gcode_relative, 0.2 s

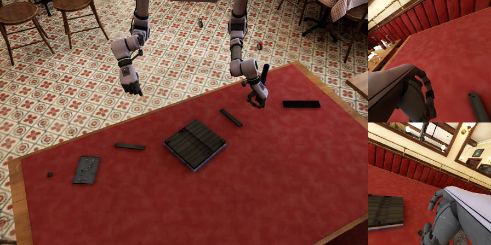R 464 -221 262, 16 30 -94, 95 21 23, 16, tips 15 25 108, 23 68 109, 5 43 74, -11 40 66, -27 37 60. L 332 349 82, 6 -18 -98, -38 -92 14, 5, tips 15 -31 108, 22 -58 110, 5 -45 63, -12 -43 56, -28 -40 51. Base. Camera 1402 50 1205, -64 -5 -77, -7 100 0

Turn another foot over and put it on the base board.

T1 G91 G1 X7.4 Y23.1 Z-3.6 A5.5 B-4.1 C4.5 S15.9
T2 G91 G1 X21.2 Y-35.3 Z15.3 A-10.2 B-4.1 C-2.9 S0.0
